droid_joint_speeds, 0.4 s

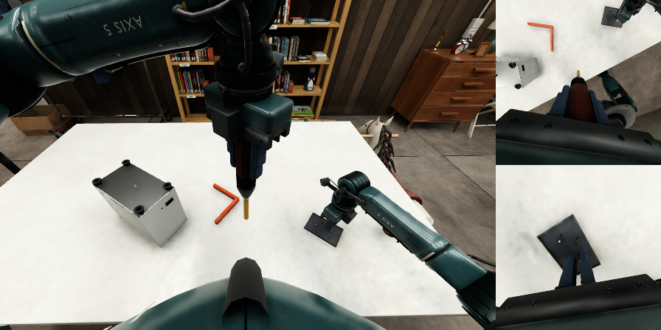R joints 26 38 -37 88 -135 90 172, 448 -286 32, 0 0 -100, 58 -81 0, 9. L joints 106 16 -78 106 -70 101 51, 340 1 417, 0 0 -100, -68 -74 -1, 34. Torso joints 458. Base. Camera 112 -1 631, 73 -1 -69, -1 -100 0

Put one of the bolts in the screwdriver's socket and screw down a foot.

[-0.01, -0.02, -0.02, -0.07, -0.02, -0.07, -0.03, 0.92, 0.00, 0.00, 0.00, 0.00, 0.00, 0.00, 0.00, 1.00, 0.000, 0.000, 0.000, 0.000]
